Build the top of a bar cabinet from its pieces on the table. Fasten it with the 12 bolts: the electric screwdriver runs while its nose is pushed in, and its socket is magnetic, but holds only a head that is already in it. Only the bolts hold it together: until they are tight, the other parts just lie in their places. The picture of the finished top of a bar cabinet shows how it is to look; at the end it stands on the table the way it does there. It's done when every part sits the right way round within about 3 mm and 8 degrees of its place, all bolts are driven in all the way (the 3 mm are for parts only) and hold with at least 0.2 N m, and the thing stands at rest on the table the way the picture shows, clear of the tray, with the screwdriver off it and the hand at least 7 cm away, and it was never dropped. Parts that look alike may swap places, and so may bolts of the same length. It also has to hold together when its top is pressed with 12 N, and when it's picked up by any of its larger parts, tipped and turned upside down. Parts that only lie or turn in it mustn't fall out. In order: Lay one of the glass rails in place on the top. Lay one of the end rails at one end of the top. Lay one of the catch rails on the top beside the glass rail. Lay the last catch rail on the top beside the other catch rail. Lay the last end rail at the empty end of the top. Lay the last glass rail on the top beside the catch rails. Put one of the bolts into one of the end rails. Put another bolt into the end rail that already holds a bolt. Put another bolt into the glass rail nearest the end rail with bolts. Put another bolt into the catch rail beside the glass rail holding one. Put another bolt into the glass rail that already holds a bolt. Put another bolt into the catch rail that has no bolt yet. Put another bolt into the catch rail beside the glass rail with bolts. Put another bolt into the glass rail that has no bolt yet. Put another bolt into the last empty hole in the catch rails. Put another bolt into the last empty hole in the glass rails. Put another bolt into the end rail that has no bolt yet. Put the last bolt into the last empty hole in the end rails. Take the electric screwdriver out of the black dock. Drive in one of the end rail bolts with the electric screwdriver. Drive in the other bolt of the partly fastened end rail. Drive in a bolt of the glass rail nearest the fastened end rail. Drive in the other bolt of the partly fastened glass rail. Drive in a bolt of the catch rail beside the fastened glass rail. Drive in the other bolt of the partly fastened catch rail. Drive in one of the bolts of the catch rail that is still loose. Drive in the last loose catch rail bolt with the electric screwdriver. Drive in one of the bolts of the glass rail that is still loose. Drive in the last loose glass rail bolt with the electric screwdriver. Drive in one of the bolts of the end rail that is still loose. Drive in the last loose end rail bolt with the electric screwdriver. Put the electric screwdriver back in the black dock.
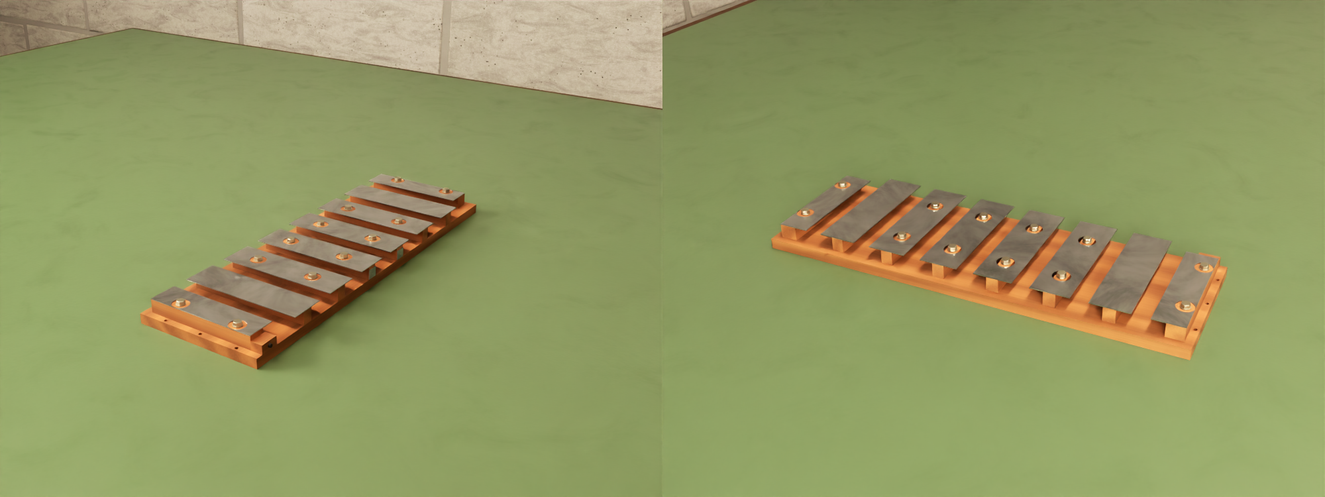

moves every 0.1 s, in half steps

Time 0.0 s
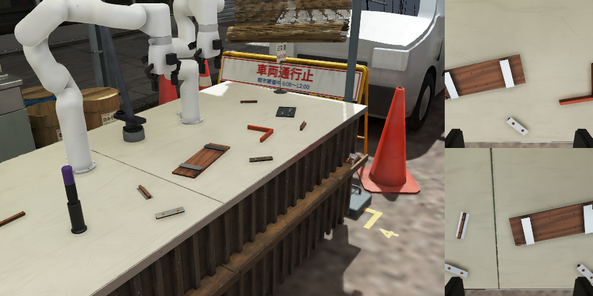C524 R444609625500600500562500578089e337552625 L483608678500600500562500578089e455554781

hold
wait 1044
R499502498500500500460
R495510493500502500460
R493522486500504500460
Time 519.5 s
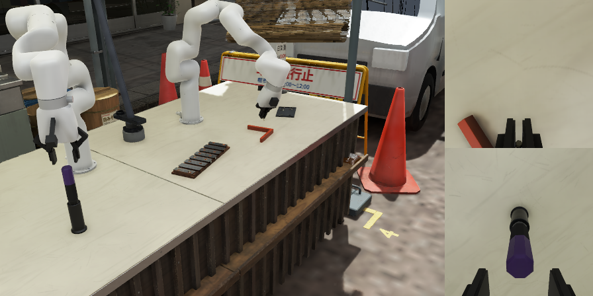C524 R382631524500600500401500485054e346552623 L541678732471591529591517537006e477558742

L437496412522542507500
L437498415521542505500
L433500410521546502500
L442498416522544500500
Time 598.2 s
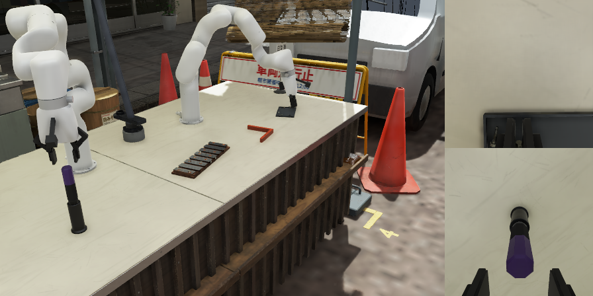C524 R382631524500600500401500485054e346552623 L588682789521598494476500403006e496565762

L470476460494524512500
L456488436491536516500
L443496420490542517500
L438502414488546518500
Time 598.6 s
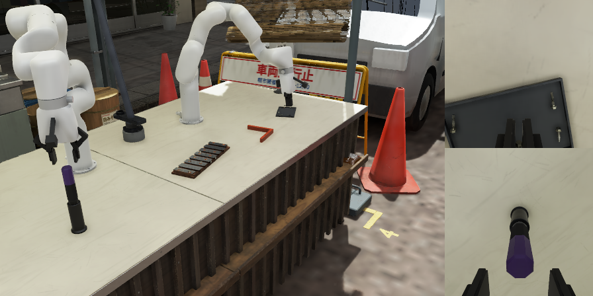C524 R382631524500600500401500485054e346552623 L579679777509599486454491412006e490561762

L438500417485544517500
L435496413483546517500
L435496416481544515500
L435496413481544515500
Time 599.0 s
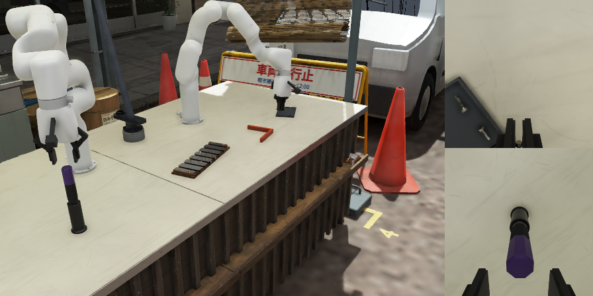C524 R382631524500600500401500485054e346552623 L566678759491596475429476433006e485558761

L433498410480544514500
L439494411479542512500
L438496414479540512500
L438496414478538510500
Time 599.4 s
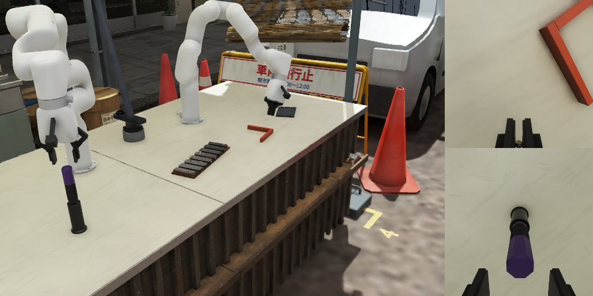C524 R382631524500600500401500485054e346552623 L552678740473590467416461463006e483558759

L439498416475536510500
L440498417475536510500
L438498417474536508500
L437496415473534507500
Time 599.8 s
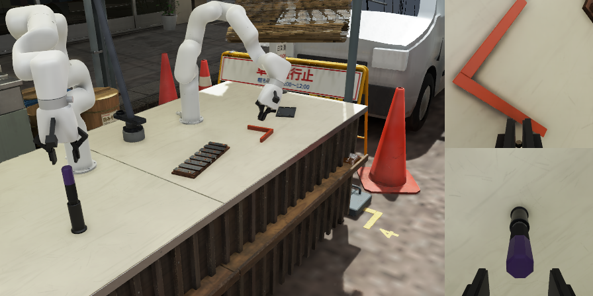C524 R382631524500600500401500485054e346552623 L538677721457582461413452495006e484558757

L439498416473532507500
L440498413471532508500
L439498411470530506500
L439494411470526506500
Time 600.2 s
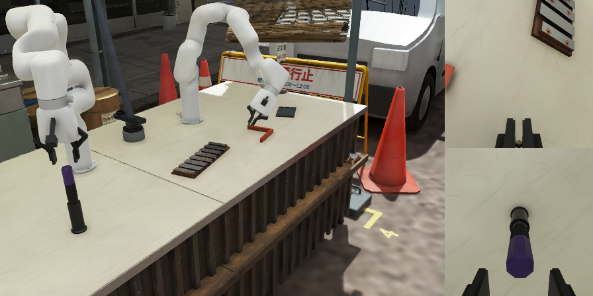C524 R382631524500600500401500485054e346552623 L525676703444571457417450526006e486559754

L436496411470524506500
L438498414467524506500
L437500412466522504500
L438500414468520503500
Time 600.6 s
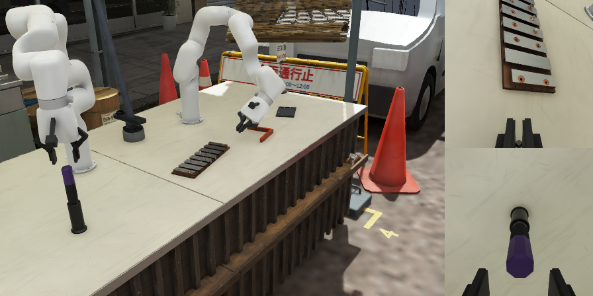C524 R382631524500600500401500485054e346552623 L511676684433558453426456551006e490562750

L441498412468518503500
L441496414466514504500e520520472
L440496417466512504500
L439496416465512502500
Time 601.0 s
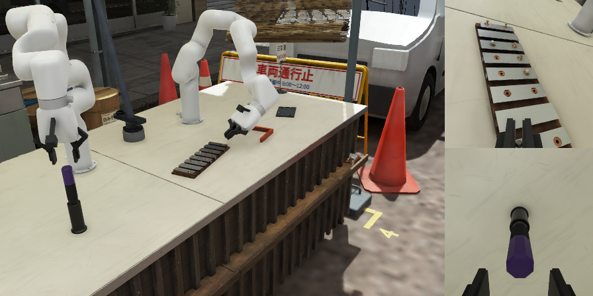C524 R382631524500600500401500485054e346552623 L498675665426544450435469569006e495566744

L441496414467510501500
L440496413467508501500
L442496419468504500500
L443496420468502500500
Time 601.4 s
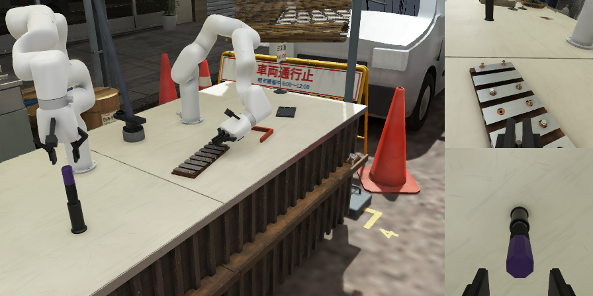C524 R382631524500600500401500485054e346552623 L485674647422530446440487579006e500573738

L451502432474500501500
L465514449481500501500
L478522469488500501500
L493522486
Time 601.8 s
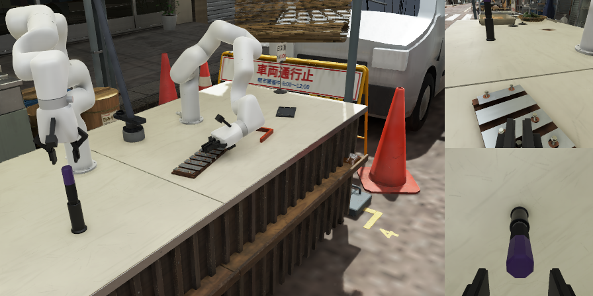C524 R382631524500600500401500485054e346552623 L477677635421521443441499581006e504580732

L497516495
L502506499499498498500
hold
L501500502
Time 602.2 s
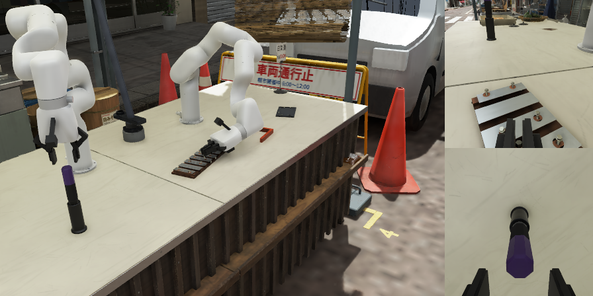C524 R382631524500600500401500485054e346552623 L477679635421521442441500580006e505581732

hold
hold
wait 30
L500502500
L500504500
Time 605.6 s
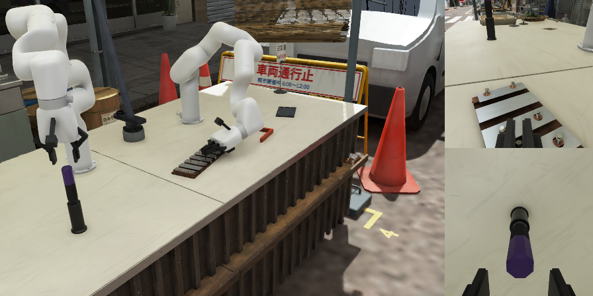C524 R382631524500600500401500485054e346552623 L477679635421521442441500580006e505581732

hold
L500502500
L500504500
hold
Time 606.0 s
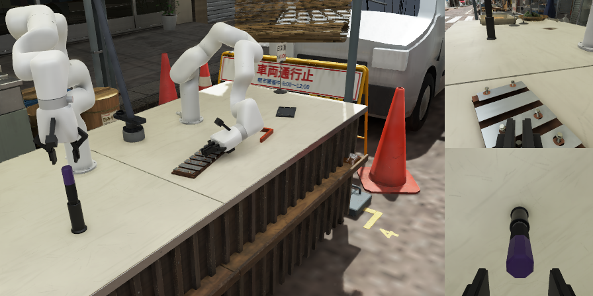C524 R382631524500600500401500485054e346552623 L477680635421521442441500581006e505582731

hold
L500502500
L501504502
hold
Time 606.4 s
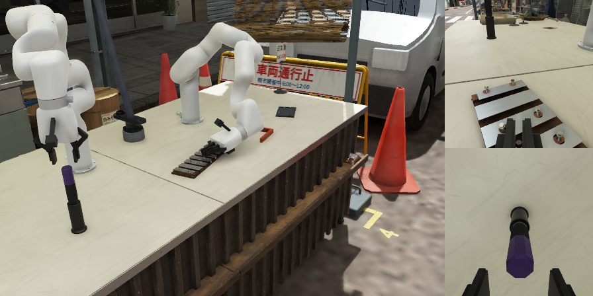C524 R382631524500600500401500485054e346552623 L477680635421521442441500581006e505582731

L502502499
L500504500
hold
hold
